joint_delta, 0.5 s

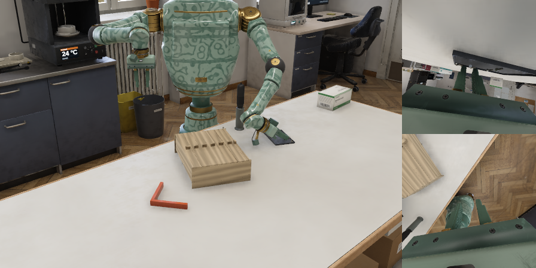R joints 87 50 -76 103 128 -122 -85, 473 -251 292, 0 0 -100, 0 -100 0, 32. L joints 60 23 -99 56 96 -134 24, 429 379 24, -27 80 -53, -95 -31 0, 14. Torso joints 370. Base. Camera 2195 -17 834, -91 1 -41, 1 100 0

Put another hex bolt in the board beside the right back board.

R500499500499500500500500 L492491500482480521481500 B500500500
